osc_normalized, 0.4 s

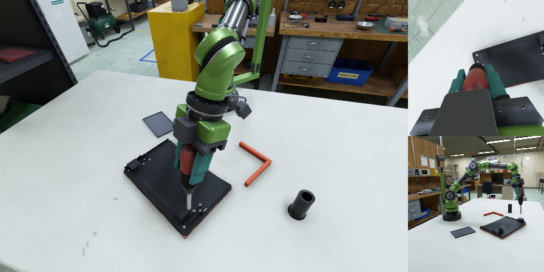R 450 -362 226, 9 -35 -93, -98 -20 -1, 41. Camera 678 -441 542, -65 33 -69, 47 88 -2

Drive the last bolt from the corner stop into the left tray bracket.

[0.111, -0.212, -0.137, 0.159, 0.092, 0.448, 0.35]
